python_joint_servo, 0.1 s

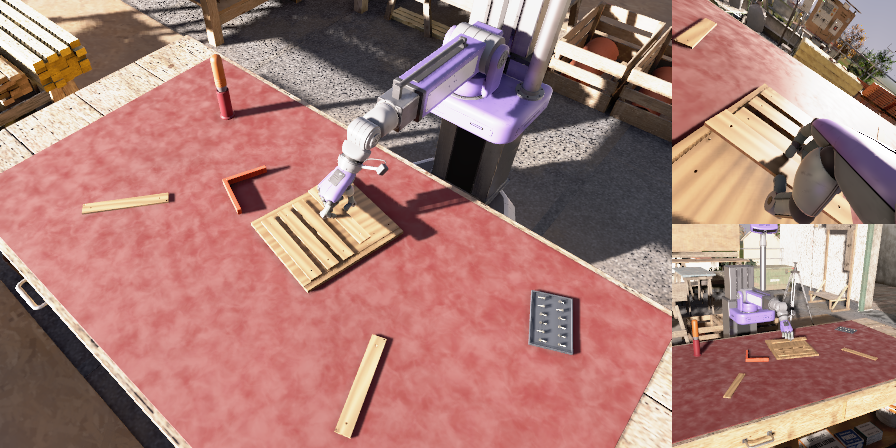R joints -1 92 58 -3 -58 15, 694 22 38, -3 11 -99, 98 -20 -5, 9, tips 17 26 105, 18 68 104, 7 33 70, -8 29 65, -17 31 56. Torso joints 480. Base. Camera 1370 607 1092, -47 -42 -77, -66 75 0
arm.servo_j([-0.013, 1.613, 0.058, -0.046, -1.017, 0.266])
arm.gripper.move(0.009)
arm.move_thumb(0.017, 0.026, 0.105)
arm.move_index(0.018, 0.068, 0.104)
arm.move_middle(0.007, 0.033, 0.070)
arm.move_ring(-0.008, 0.029, 0.065)
arm.move_little(-0.017, 0.031, 0.056)
torso.move(0.480)
base.move(0.000, 0.000, 0.000)

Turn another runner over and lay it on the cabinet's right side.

arm.servo_j([-0.013, 1.610, 0.057, -0.046, -1.011, 0.269])
arm.gripper.move(0.000)
arm.move_thumb(0.017, 0.031, 0.103)
arm.move_index(0.019, 0.062, 0.102)
arm.move_middle(0.007, 0.033, 0.069)
arm.move_ring(-0.008, 0.029, 0.063)
arm.move_little(-0.017, 0.031, 0.058)
